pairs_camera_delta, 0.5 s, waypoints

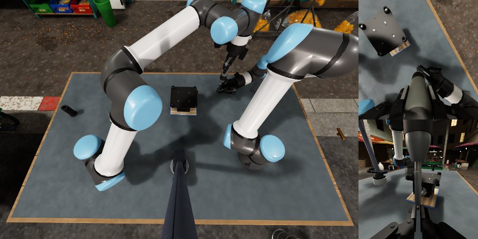R 265 -189 898, -91 41 3, -37 -84 40, 7. L 245 -266 716, 0 42 91, 54 -76 36, 36. Camera 842, 0 -43 -90

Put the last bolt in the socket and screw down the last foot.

R: position x=+62 y=-34 z=-11 rotation rx=+0.1 ry=+0.1 rz=+0.0 grip=+13 | L: position x=-18 y=-5 z=-8 rotation rx=+0.0 ry=+2.3 rz=+4.8 grip=-9
